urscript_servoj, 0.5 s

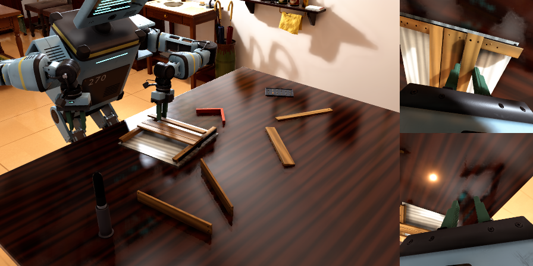R joints -19 110 61 117 105 -92 -91, 430 -362 212, 0 -1 -100, -71 -71 0, 33. L joints 110 35 -89 126 -102 81 -80, 389 78 65, 3 -17 -99, -15 97 -17, 28. Torso joints 352. Base. Camera 1613 -1016 920, -58 64 -50, 74 67 0
servoj([-0.3343, 1.9229, 1.0620, 2.0460, 1.8400, -1.6064, -1.5860]) # right
rq_move(179) # right
servoj([1.9213, 0.6195, -1.5511, 2.2046, -1.7776, 1.4177, -1.4017]) # left
rq_move(190) # left
set_torso([0.352])
set_base([0.000, 0.000, 0.0000])

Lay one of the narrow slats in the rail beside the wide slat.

servoj([1.9252, 0.5991, -1.5597, 2.1835, -1.7733, 1.4358, -1.4018]) # left
rq_move(201) # left
